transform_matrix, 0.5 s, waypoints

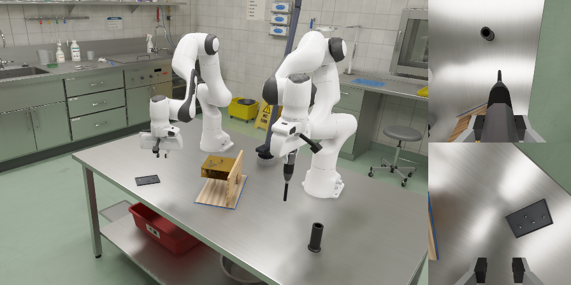R 550 -231 149, 0 4 -100, 58 -81 -3, 30. L 515 426 349, 0 0 -100, 100 -1 0, 33. Camera 1508 967 858, -68 -62 -39, -68 73 3
right matrix: 0.813 0.582 0.001 0.550 0.582 -0.812 0.040 -0.231 0.024 -0.031 -0.999 0.149; gripper: 0.030
left matrix: 0.013 1.000 -0.003 0.515 1.000 -0.013 0.005 0.426 0.005 -0.003 -1.000 0.349; gripper: 0.033

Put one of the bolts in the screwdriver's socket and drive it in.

right matrix: 0.939 0.344 -0.006 0.603 0.344 -0.939 0.001 -0.295 -0.005 -0.003 -1.000 0.094
left matrix: -0.079 0.997 -0.002 0.517 0.997 0.079 0.009 0.285 0.009 -0.001 -1.000 0.380; gripper: 0.000
